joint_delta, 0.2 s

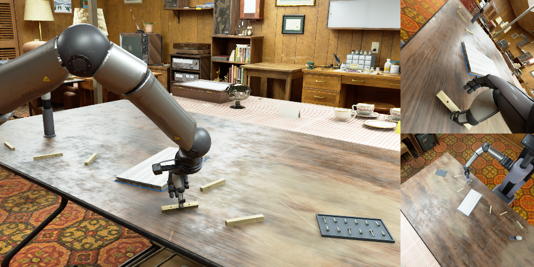R joints 147 52 -18 90 12 -46 -113, 429 -379 20, 0 0 -100, 55 84 0, 50, tips 12 8 104, 20 70 105, 5 71 105, -9 34 55. Torso joints 656. Base. Camera -221 -957 438, 76 59 -27, 62 -79 1

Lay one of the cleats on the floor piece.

R516497487500498491502499t500500500i500500500m500500500r500500500
